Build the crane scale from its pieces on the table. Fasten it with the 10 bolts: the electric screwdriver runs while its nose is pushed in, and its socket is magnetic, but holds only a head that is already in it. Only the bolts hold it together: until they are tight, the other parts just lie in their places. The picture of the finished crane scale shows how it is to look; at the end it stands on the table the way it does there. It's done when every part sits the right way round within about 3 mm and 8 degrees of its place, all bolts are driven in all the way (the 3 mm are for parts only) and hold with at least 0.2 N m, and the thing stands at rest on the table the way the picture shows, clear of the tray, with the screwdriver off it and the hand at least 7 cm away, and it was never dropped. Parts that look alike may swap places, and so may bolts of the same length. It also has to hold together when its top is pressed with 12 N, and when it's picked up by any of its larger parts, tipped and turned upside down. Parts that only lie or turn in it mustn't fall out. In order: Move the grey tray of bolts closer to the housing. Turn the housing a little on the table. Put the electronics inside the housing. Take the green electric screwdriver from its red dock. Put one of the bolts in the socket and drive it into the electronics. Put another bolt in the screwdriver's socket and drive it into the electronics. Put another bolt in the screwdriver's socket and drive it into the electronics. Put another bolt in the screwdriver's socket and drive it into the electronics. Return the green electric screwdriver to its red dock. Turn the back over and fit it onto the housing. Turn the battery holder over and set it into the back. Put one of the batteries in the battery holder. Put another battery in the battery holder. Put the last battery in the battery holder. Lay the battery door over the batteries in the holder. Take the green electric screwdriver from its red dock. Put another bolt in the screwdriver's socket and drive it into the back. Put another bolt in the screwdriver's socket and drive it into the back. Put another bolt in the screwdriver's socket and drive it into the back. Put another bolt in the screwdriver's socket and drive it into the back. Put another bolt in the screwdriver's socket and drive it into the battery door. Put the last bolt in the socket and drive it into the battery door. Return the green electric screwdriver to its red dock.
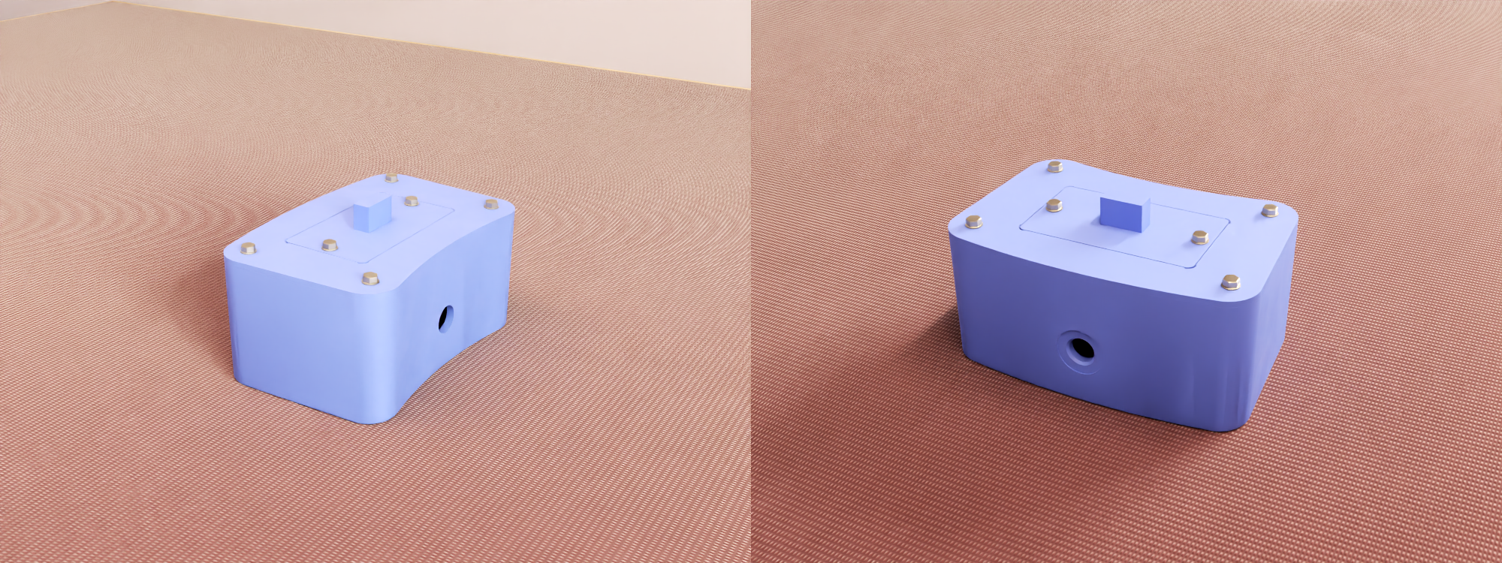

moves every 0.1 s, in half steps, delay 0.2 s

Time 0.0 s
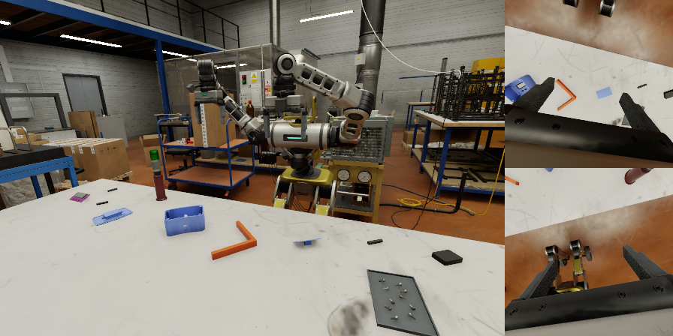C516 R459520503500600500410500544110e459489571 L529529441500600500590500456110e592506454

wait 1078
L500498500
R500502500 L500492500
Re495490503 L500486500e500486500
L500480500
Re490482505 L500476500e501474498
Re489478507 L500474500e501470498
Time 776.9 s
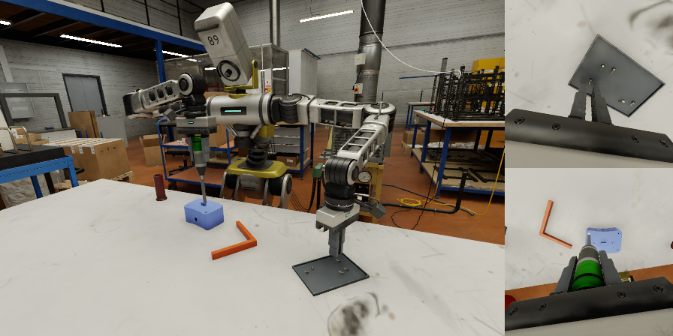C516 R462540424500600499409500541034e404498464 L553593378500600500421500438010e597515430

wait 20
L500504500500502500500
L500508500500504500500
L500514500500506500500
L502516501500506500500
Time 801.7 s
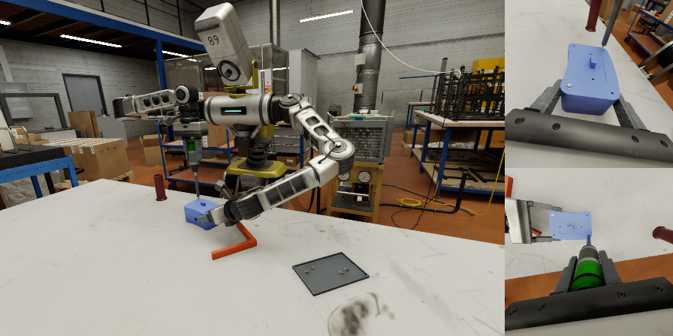C516 R450546452499600499409500540034e385501480 L464590433436542565571500570081e564539415

hold
hold
hold
hold
hold
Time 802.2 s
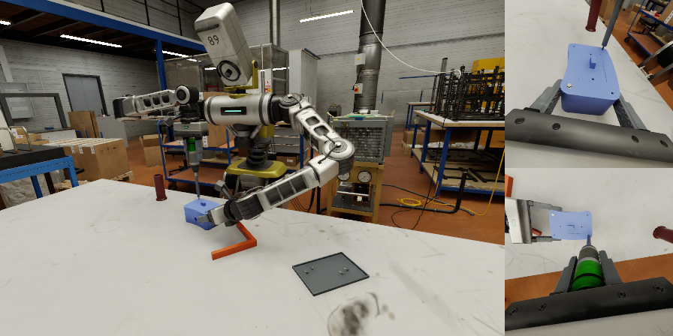C516 R451546452499600499409500540034e385501480 L464590433436542565571500570081e564539415

hold
hold
hold
hold
hold
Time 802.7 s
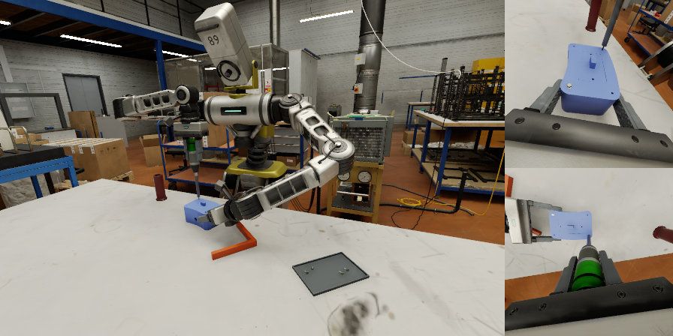C516 R451546452499600499408500540034e385501480 L464590433436542565571500570081e564539415

R500500500
R500504500
R500504500
R500504500
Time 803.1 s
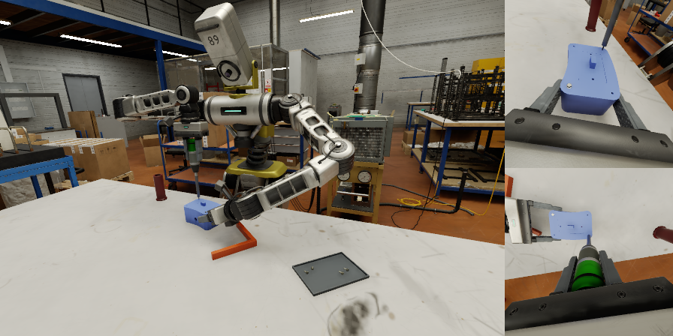C516 R451546452499600499408500540034e385501480 L464590433436542565571500570081e564539415

R500504500
R500504500
R500504500
R500504500
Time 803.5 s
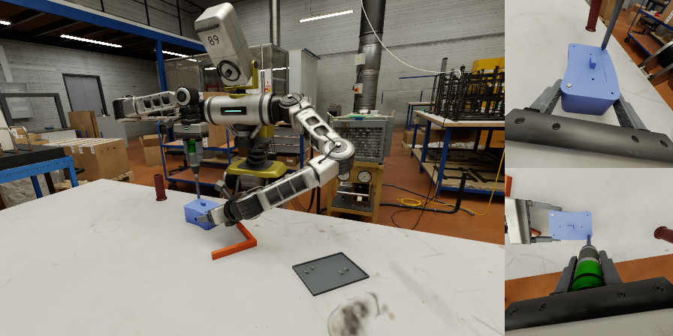C516 R451548452499600499409500540034e385502480 L464590433436542565571500570081e564539415

R500506500
hold
R500506500
R500506500
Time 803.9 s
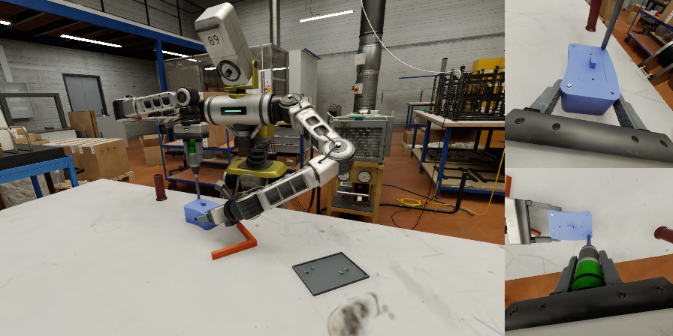C516 R451548452499600499409500540034e385502480 L464590433436542565571500570081e564539415

hold
R500506500
hold
R500508500
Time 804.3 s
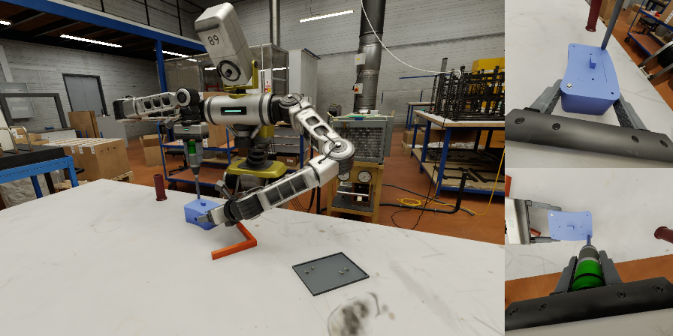C516 R451548452499600499409500540034e385502480 L464590433436542565571500570081e564539415

hold
hold
hold
hold
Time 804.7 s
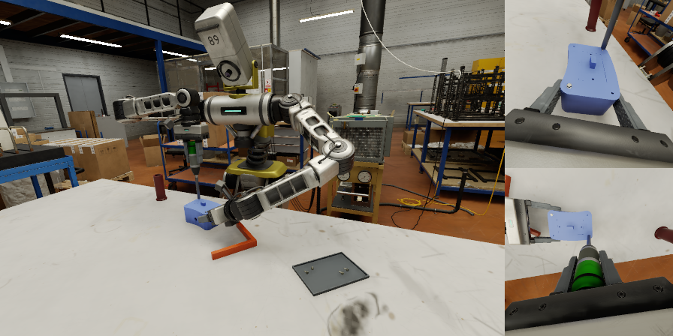C516 R451548452499600499409500540034e385502480 L464590433436542565571500570081e564539415

R500508500
hold
hold
hold
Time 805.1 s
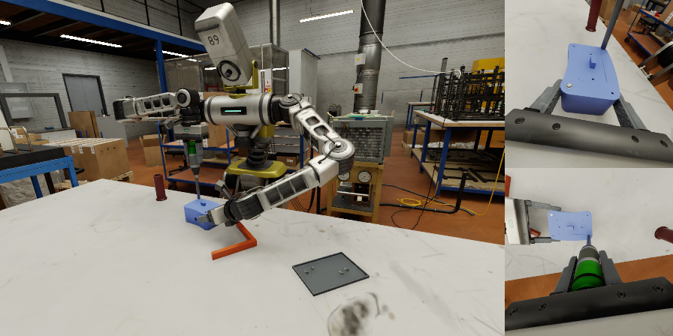C516 R451549452499600499409500540034e385502480 L464590433436542565571500570081e564539415

hold
R500508500
hold
hold
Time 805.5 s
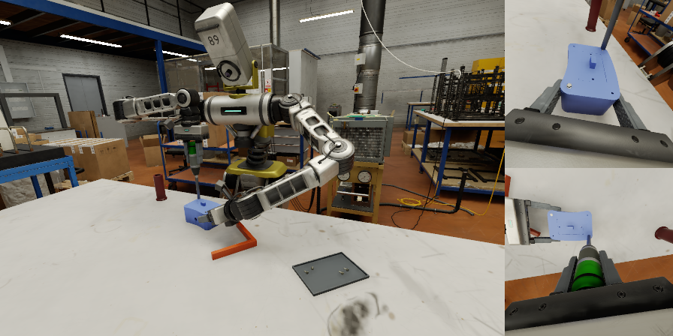C516 R451549452499600499409500540034e385503480 L464590433436542565571500570081e564539415

hold
hold
R500508500
hold
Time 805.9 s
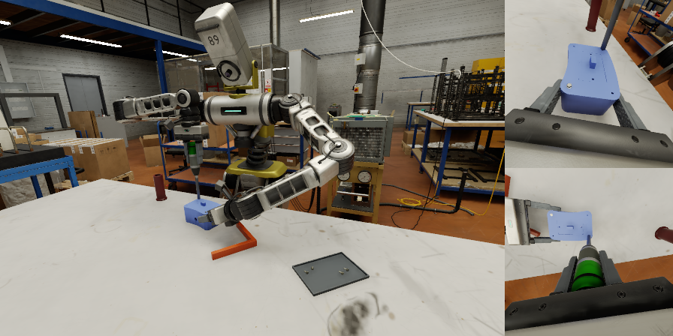C516 R451549452499600499409499540034e385503480 L464590433436542565571500570081e564539415

hold
hold
R500508500
hold
